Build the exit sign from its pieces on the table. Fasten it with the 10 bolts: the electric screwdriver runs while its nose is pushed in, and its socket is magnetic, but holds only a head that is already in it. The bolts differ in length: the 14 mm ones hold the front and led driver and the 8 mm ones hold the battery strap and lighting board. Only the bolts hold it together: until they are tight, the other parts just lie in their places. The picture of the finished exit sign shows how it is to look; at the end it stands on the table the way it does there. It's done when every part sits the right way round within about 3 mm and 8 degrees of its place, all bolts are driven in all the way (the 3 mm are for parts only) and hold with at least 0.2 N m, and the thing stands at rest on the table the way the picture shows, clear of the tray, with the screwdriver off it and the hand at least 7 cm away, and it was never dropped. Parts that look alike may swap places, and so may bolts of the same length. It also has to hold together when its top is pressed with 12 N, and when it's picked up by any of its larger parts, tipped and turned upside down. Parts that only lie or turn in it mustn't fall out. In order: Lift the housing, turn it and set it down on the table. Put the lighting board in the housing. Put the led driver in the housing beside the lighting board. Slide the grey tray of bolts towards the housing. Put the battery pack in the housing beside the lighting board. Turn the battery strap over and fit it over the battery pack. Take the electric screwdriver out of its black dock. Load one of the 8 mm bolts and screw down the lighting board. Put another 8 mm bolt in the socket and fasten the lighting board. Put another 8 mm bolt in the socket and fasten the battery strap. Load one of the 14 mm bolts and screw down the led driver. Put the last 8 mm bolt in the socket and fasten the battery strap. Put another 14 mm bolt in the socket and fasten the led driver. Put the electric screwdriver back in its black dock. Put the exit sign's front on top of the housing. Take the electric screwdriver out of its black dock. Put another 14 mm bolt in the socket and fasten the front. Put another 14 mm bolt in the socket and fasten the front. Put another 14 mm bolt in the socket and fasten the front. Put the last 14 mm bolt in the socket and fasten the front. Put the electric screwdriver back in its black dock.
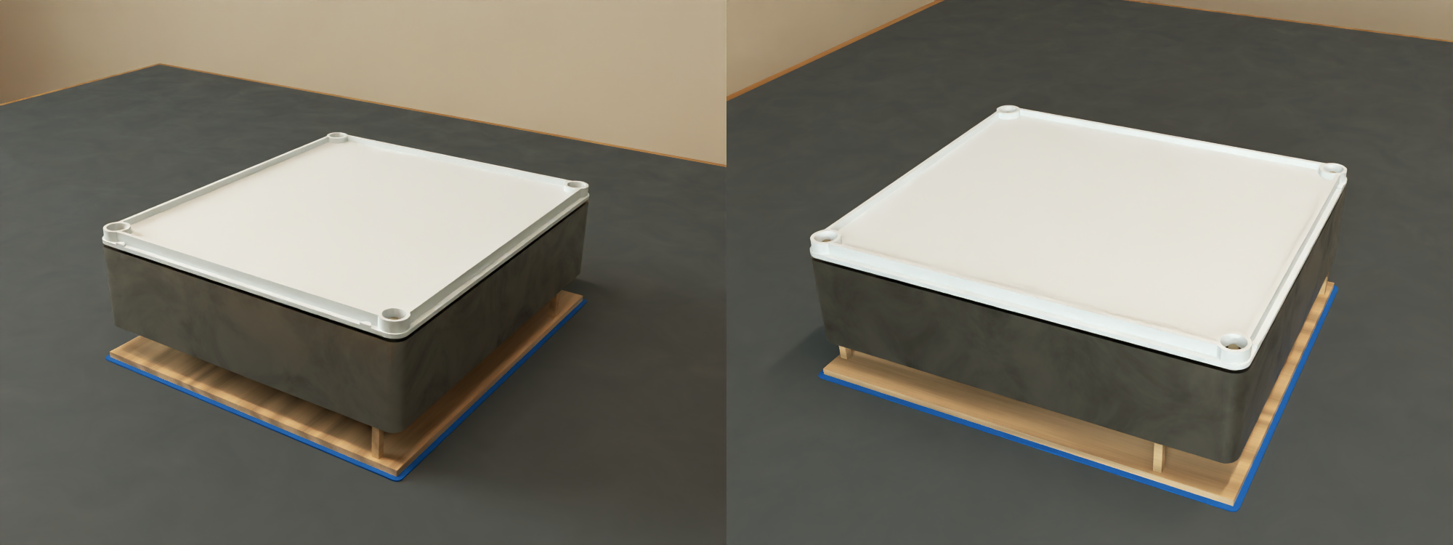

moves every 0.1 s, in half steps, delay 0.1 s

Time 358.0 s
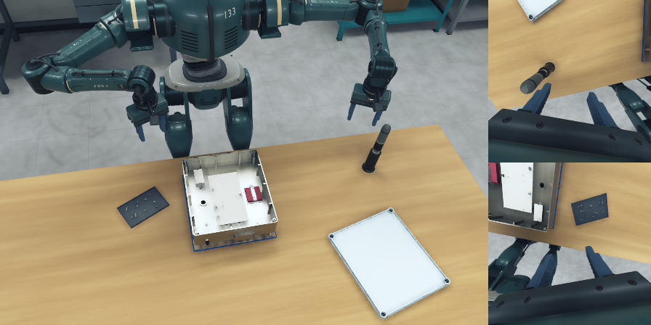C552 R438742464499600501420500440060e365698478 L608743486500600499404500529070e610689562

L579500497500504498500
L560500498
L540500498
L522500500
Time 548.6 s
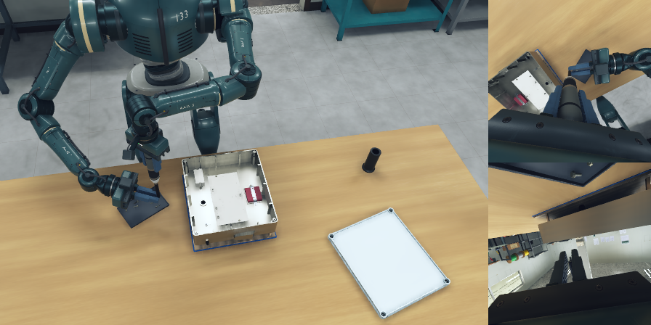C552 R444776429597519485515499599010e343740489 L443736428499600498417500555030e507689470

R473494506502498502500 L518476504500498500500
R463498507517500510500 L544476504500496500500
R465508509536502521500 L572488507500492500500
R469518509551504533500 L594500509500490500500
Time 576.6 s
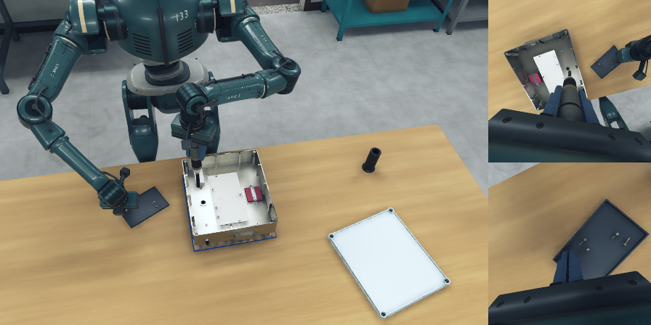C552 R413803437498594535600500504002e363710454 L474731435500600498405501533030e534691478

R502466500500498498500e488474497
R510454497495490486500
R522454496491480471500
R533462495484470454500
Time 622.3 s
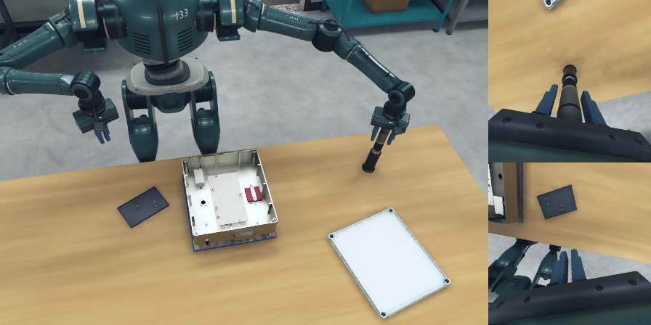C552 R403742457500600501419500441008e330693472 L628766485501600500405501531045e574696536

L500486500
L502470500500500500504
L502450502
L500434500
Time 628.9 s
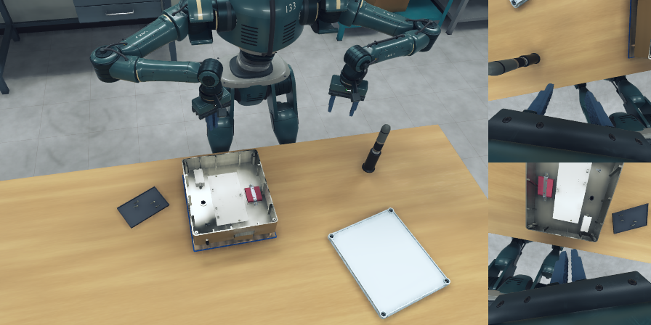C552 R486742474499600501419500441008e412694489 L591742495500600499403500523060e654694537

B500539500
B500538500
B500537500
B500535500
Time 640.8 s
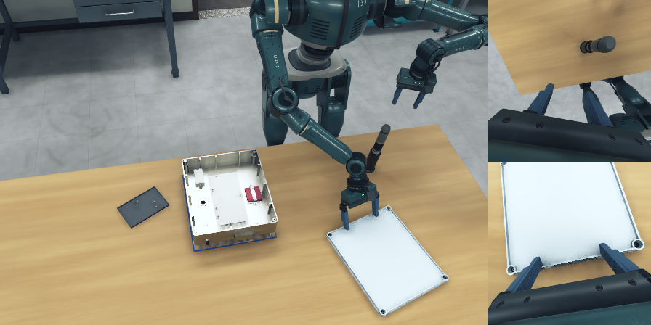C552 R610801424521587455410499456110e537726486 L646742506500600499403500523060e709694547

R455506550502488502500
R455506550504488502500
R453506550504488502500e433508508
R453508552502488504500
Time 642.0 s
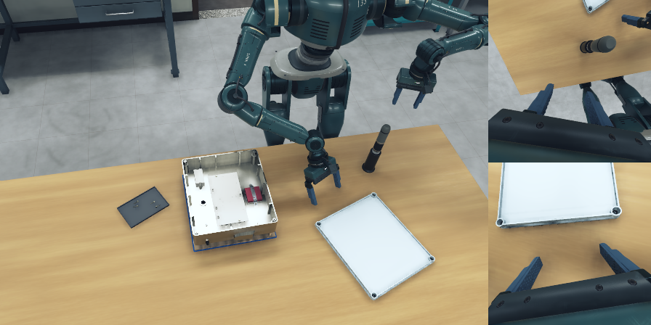C552 R583801451531587461422500437110e498726490 L646742506500600499403500523060e709694547

hold
hold
hold
hold
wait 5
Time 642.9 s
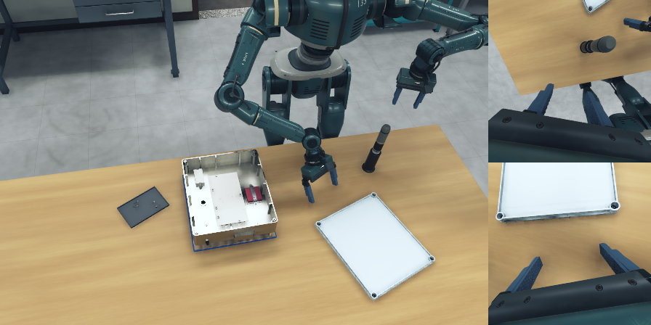C552 R582801453531587462423500437110e497725491 L646742506500600499403500523060e709694547

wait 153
R500496498
R505488494
R507472493
R507456495
R515454485508502505500
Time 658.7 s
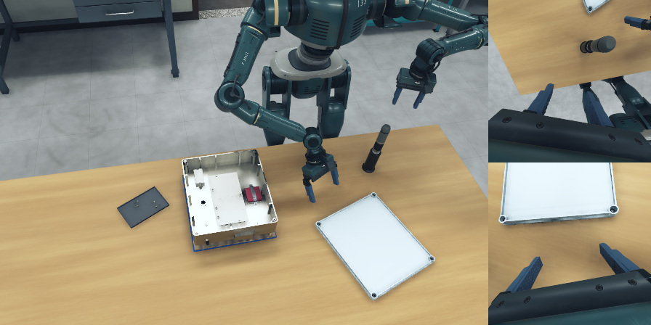C552 R582798452531587462423500437110e497724490 L646742506500600499403500523060e709694547

R535466469517508512500
R554482455524512518500
R561498447530514521500
R561504447530514521500
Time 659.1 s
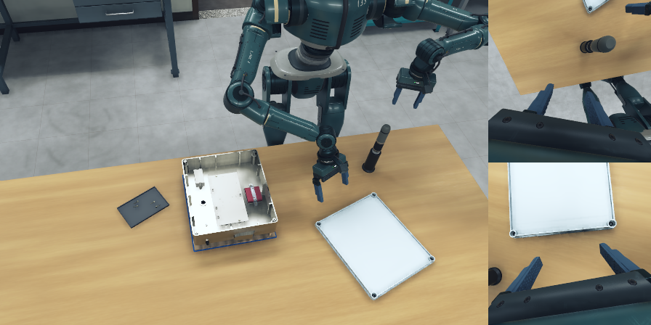C552 R589791446523592470420500441110e507719484 L646742506500600499403500523060e709694547

R555506451526514519500
R542504462519512516500
R527502474513510511500
R511502487
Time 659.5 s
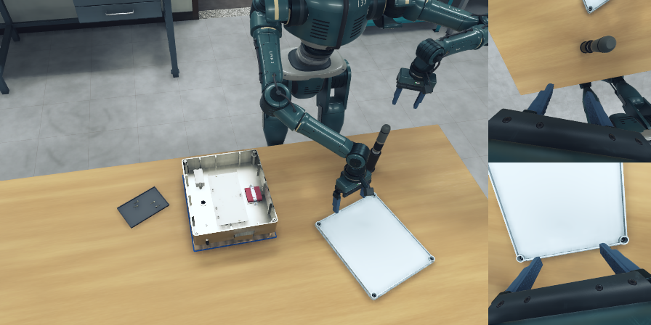C552 R600792436508599487414500449110e534717482 L646742506500600499403500523060e709694547

R503500494502502502500
hold
hold
hold
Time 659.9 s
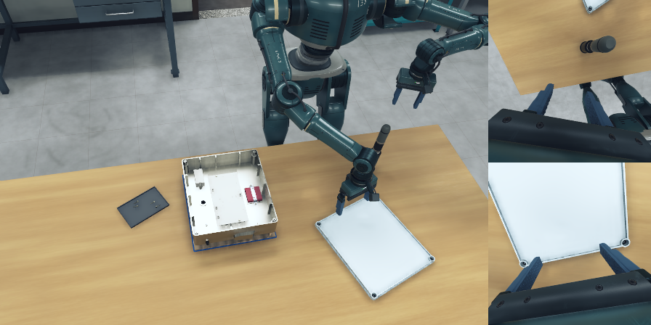C552 R602792435505599490413499451110e541716483 L646742506500600499403500523060e709694547

hold
R500502500
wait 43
R500502500
R500516500
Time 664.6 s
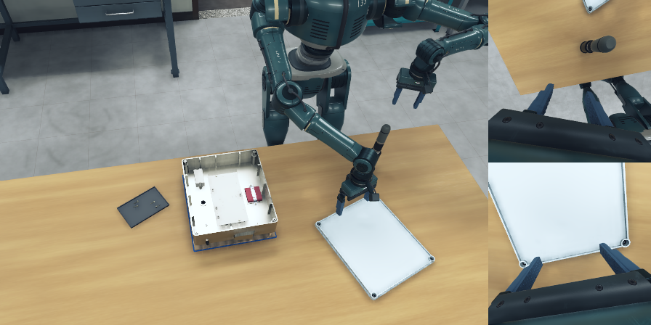C552 R602792434505599490413499451110e541716483 L646742506500600499403500523060e709694547

R498532500
R498540502498500500500
R498538500
R498530504
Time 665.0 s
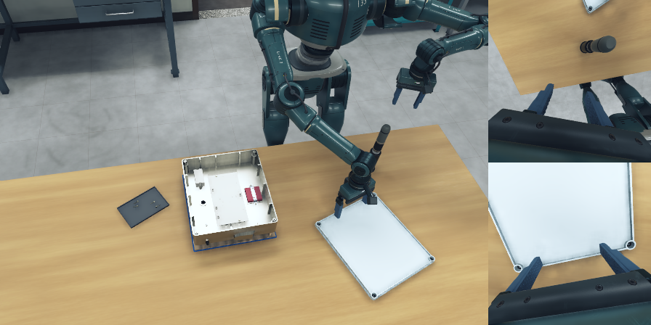C552 R602798434505599489413499451110e543719484 L646742506500600499403500523060e709694547

R495518508
R486508517500496500500
R475504526500494500500
R465502535500492500500
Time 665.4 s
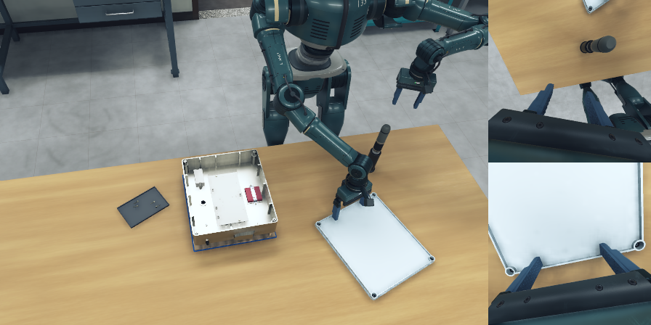C552 R601802436505599489413499450110e541721485 L646742506500600499403500523060e709694547

R456502544502488500500
R451504548502486500500
R449504547502486500500
R452504544502488500500
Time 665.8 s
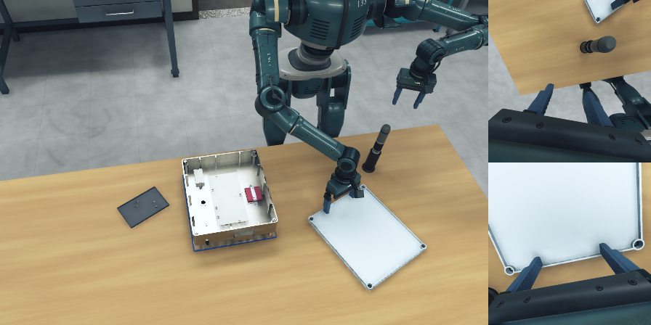C552 R593802444506599489417499444110e526721483 L646742506500600499403500523060e709694547

R454504540502490502500
R463504533502490502500
R472504525502492502500
R483504514
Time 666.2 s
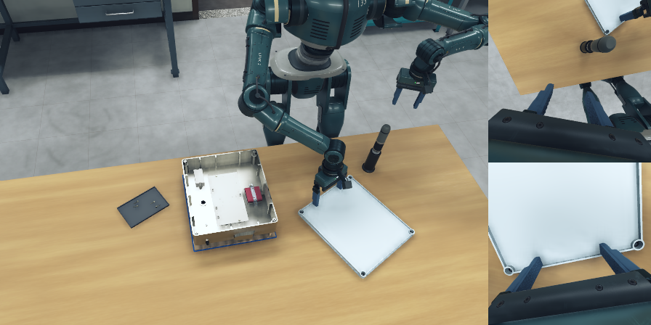C552 R584802451507599490422499438110e515721483 L646742506500600499403500523060e709694547

hold
hold
hold
R498504502
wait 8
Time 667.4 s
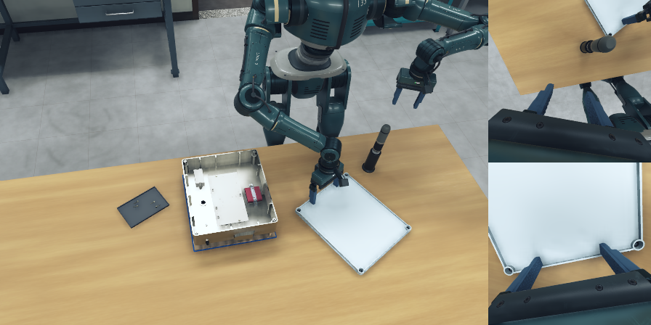C552 R582802453507599490422500437110e512721483 L646742506500600499403500523060e709694547

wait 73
R498502502
R500496498
R505486494
R507466491e498490496
R505450492498498500486
R501454490
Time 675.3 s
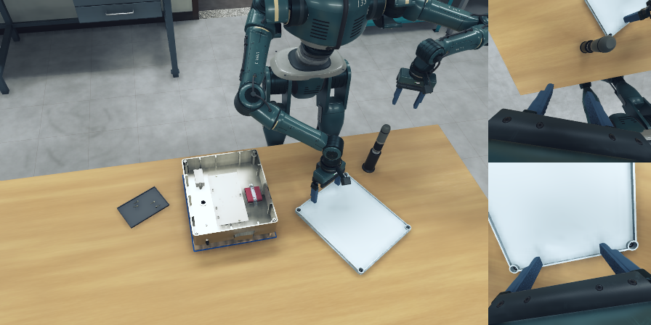C552 R583798452507599490423499436110e512719483 L646742506500600499403500523060e709694547

R498468484500500498474
R496482480500502498500
R492494477498500498477
R492498475
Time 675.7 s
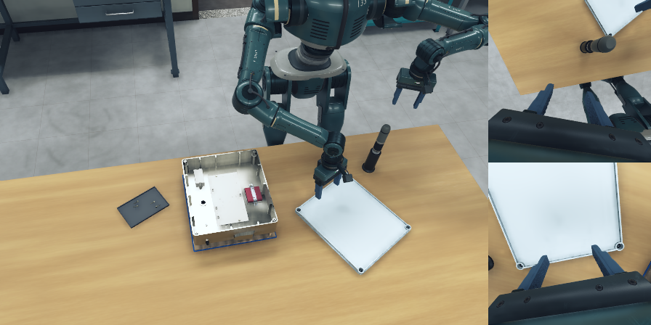C552 R582791449508599490423500436077e511716482 L646742506500600499403500523060e709694547

R492500475498500500480
R492500475496502498500
R492500473496500498481
R489500465496500498500
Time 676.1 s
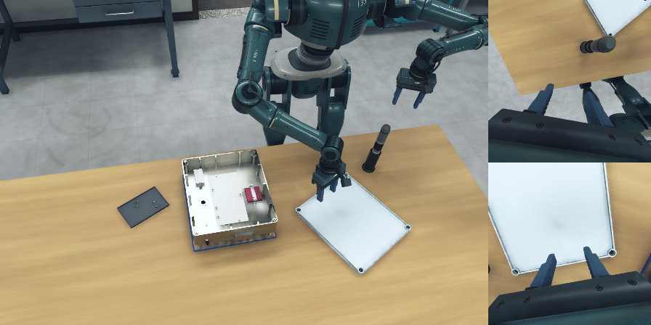C552 R580791444509599488423499437049e510716482 L646742506500600499403500523060e709694547

R488502457496500498492
R481504442494502495500
R479504426495502493500
R476504417493500493500
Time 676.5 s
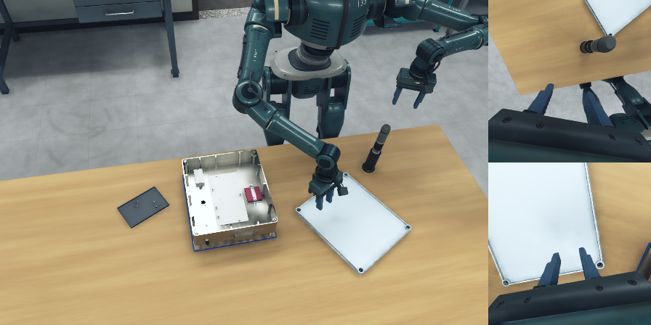C552 R577792433512598485422499437036e510715481 L646742506500600499403500523060e709694547

R475504419492500495500
R480502438494500495500
R488500459494500497500
R494500479
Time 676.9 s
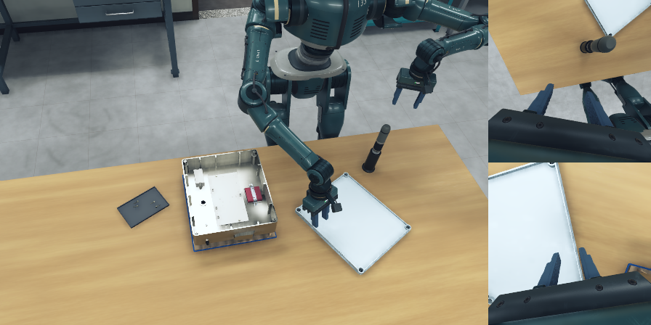C552 R572793418515597481422500437036e514716481 L646742506500600499403500523060e709694547

hold
R500500498
hold
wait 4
L498500496500498500495
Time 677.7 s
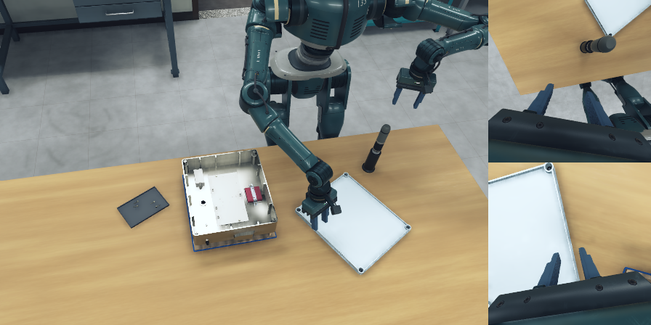C552 R572793416515597479422499437036e515716481 L646742506500600499403500523060e709694547

L498504480500492500500
L494506459500484500491
L490510437500476500500
L487512420500470500492
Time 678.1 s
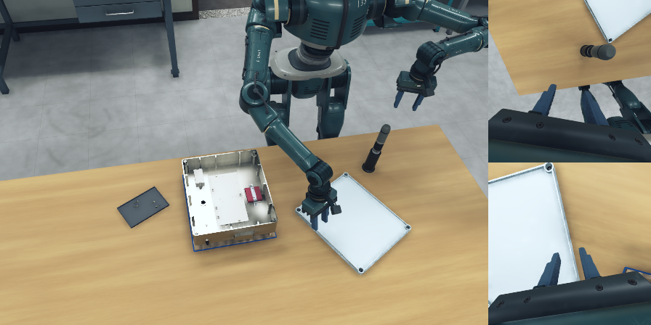C552 R572793416515597479422499437036e515716481 L646743503500600499402500519051e707694544

L488512411500466500500
L486512408498462500500
L487508406498462500500
L487508406498462500500
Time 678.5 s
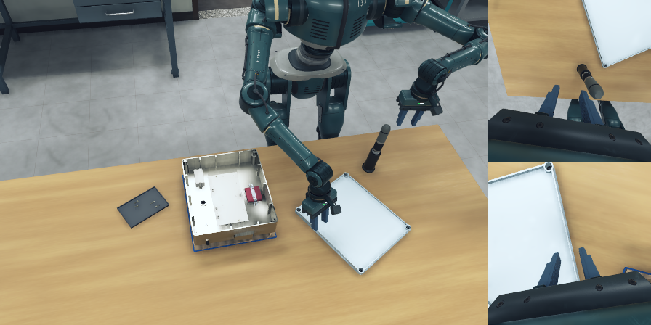C552 R572793416515597479422499437036e515716481 L643745486500600500400500497038e700697532

L487512406498464500500e453500443
L486526410498466500503
L489546423498470500500
L494566439498474500495
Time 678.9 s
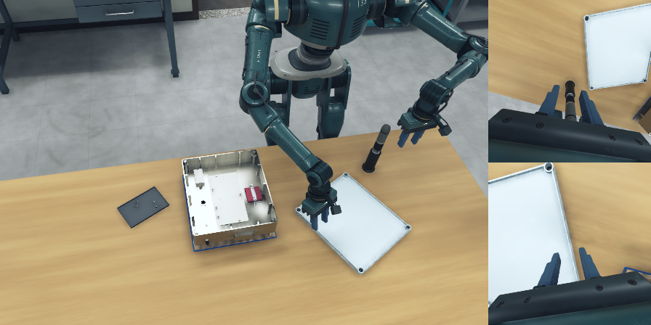C552 R572793416515597479422499437036e515715481 L640749464500600499406500467041e690698520

L497580451498478500500
L496586459498482500500
L494588461498484500500
L492588461498484500500
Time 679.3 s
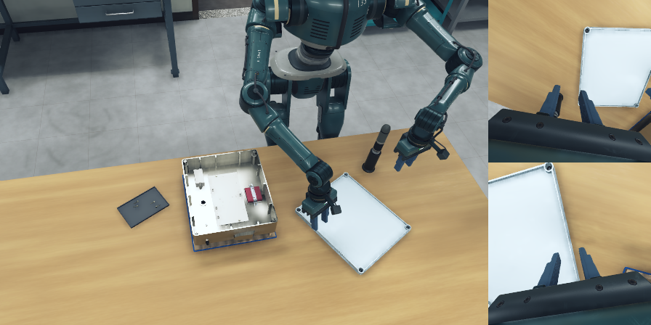C552 R572793416515597479422499437036e515716481 L639764453500600500412500452036e682705514

L492588459498484500500e450532479
L492586461498486500500
L491578463498486500500
L493566469500488500500
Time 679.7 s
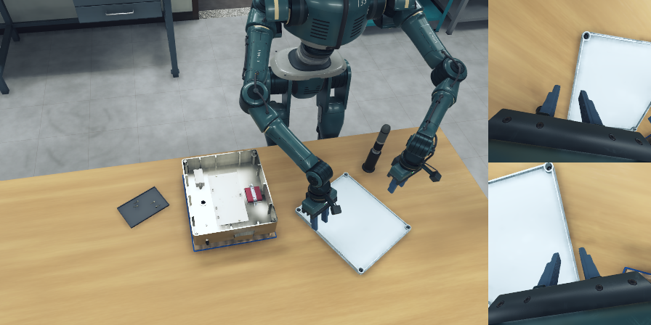C552 R572793416515597479422499437036e515715481 L637780446500600499418500443036e671713510

L496546476498492500500
L498528484498496500500
hold
hold
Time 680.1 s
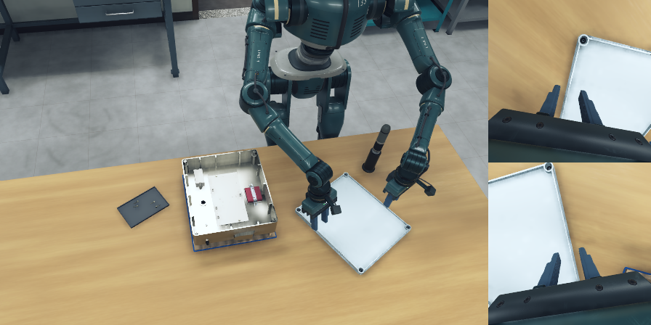C552 R572793416515597479422499437036e515715481 L636793440501600499422500437036e661717507

hold
hold
hold
hold
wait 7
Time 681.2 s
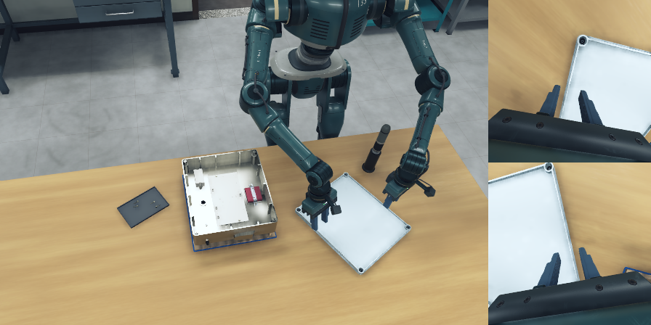C552 R572793416515597479422499437036e515715481 L636793439501600499422500437036e661717507

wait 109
R500486500500500498500
R500468500
R498462500502502500500
R500468500
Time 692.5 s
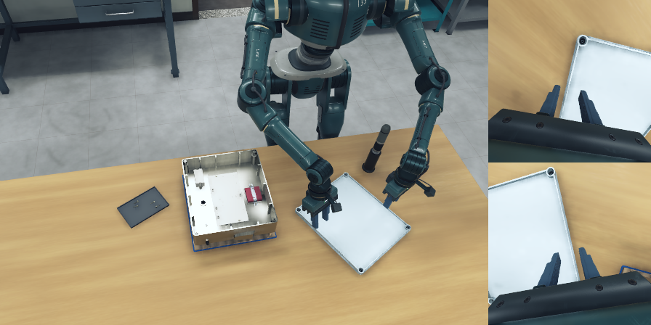C552 R572788416516597479422499437036e514714480 L636793439501600499422500437036e661717507

R500478500
hold
hold
hold
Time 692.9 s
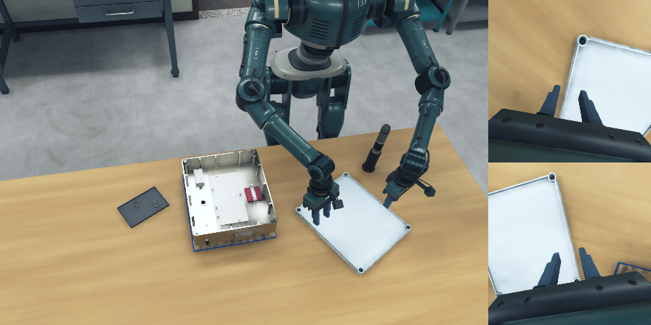C552 R572785416515597480422500438036e513712480 L636793439501600499422500437036e661717507

hold
R500500500500500498500
R502500500
R508502503503504494500
R515502507505508488500
R521502510507514485500
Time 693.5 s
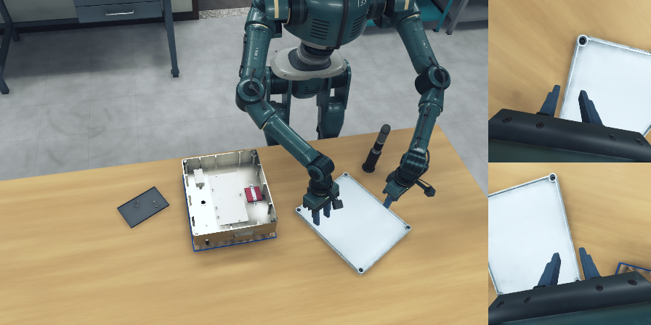C552 R573785417517597481421502438036e512712480 L636793439501600499422500437036e661717507

R527500513510518479500
R535498515513522473500e494506503
R539498518517528469500
R544492518519534466500e492508503
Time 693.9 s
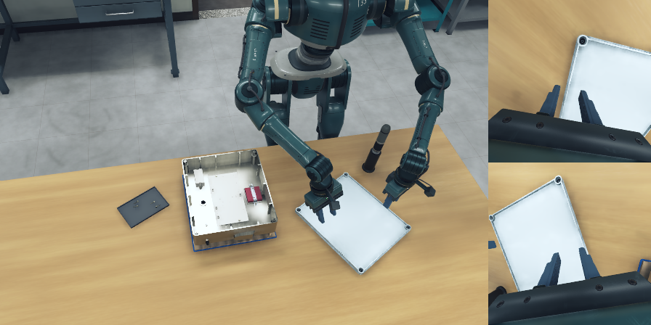C552 R578785419530594485416518450036e511714481 L636793439501600499422500437036e661717507

R548488521524538460500 L500502500
R551482517528542456500e489510507
R551476513535546453500
R552468507539552451500e489512507
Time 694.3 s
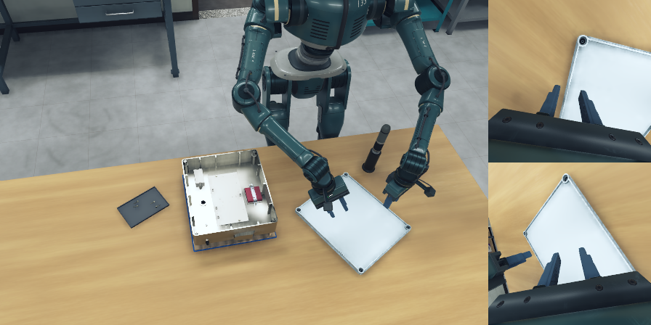C552 R587783423548587488414544474036e509716482 L636793439501600499422500437036e661717507

R548464504545556448500e485514509
R541458496549560446500
R533452487556564443500e483518512
R522450478562566442500
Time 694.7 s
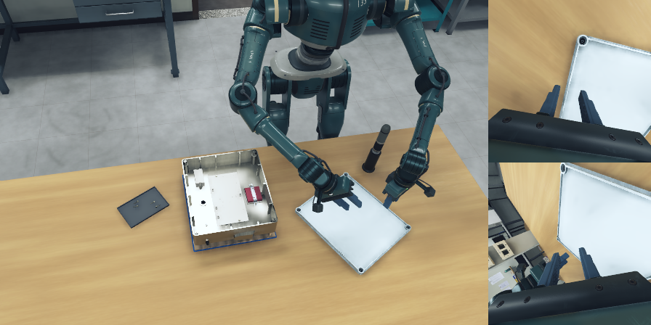C552 R597777424573568488436573523036e507720484 L636794439501600499422500437036e661717507

R511452469568568440500e483518514
R498456460574570437500
R480460452578570435500e482518516
R465472448583572433500
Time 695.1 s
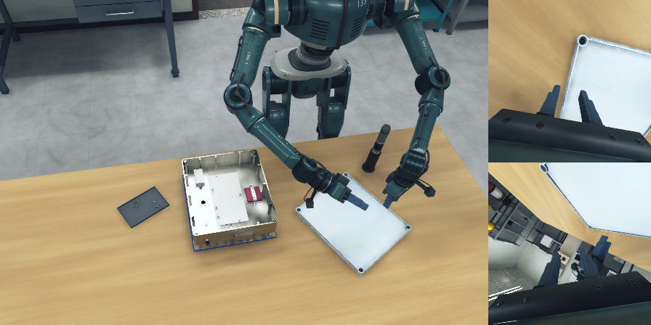C552 R601767419587541473493564576036e504723487 L636793439501600499422500437036e661717507

R453484445587572432500
R439502446591572430500
R428518451593574430500
R421536460593574428500
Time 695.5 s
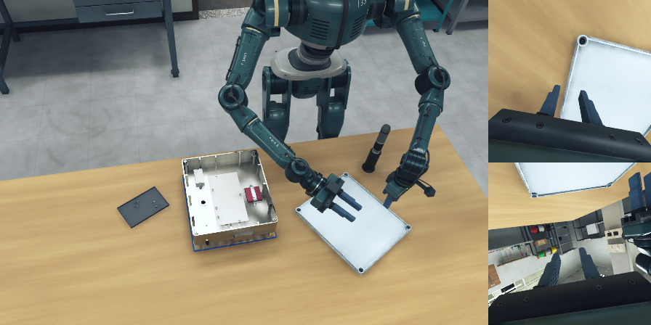C552 R592762407579523443561486578036e499727491 L636793439501600499422500437036e661717507

R416552472595574429500
R413562488593574428500e478518524
R408556497589572432500
R407542505581568433500e469518531
